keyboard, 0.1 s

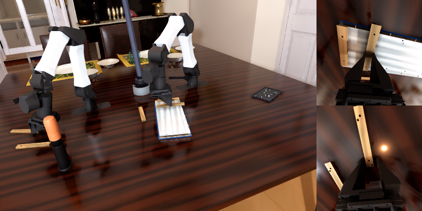R -591 529 863, -31 95 3, 9 0 100, 35. L 23 508 994, 0 100 1, 8 1 -100, 18. Camera 542, -3 46 89, 100 7 0

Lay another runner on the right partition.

R> x27 L> x5
